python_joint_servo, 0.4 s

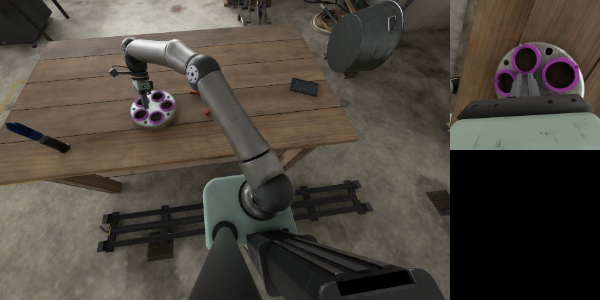R joints -21 65 38 48 -8 84 -72, 517 453 66, -42 19 -89, 83 47 -29, 11. Torso joints 404. Base. Camera -9 142 632, 40 -5 -91, -13 -99 0
arm.servo_j([-0.375, 1.138, 0.658, 0.845, -0.144, 1.464, -1.249])
arm.gripper.move(0.011)
torso.move(0.404)
base.move(0.000, 0.000, 0.000)

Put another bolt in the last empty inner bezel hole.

arm.servo_j([-0.377, 0.914, 0.604, 1.108, -0.222, 1.224, -1.132])
